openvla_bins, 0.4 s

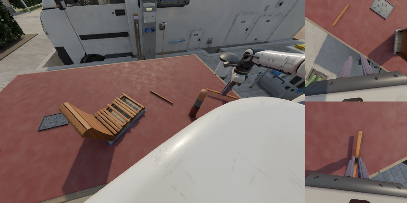R 482 -58 693, 0 64 77, 46 -69 57, 12. L -484 206 189, 0 65 76, 57 -63 53, 32. Base. Head -35 50. Camera 535, 0 -64 -77

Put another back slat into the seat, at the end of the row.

68 117 106 127 78 70 17 128 128 128 128 128 128 65 128 128 128 128 128
